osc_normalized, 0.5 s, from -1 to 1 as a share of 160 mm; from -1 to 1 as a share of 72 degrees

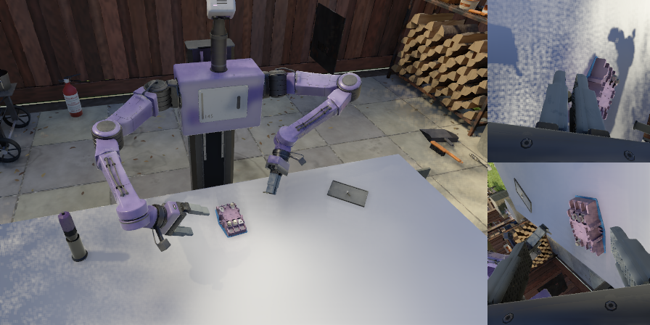R 590 -203 140, -16 82 -54, -3 -55 -83, 86. L 447 104 69, 62 -45 -64, 26 -64 72, 10. Base. Camera 1320 -309 958, -74 25 -62, 29 96 4

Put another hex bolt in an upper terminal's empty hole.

[0.000, 0.000, 0.000, 0.000, 0.000, 0.000, -0.83, 0.008, -0.472, 0.036, 0.190, -0.329, -0.211, 1.00, 0.000, 0.000, 0.000]
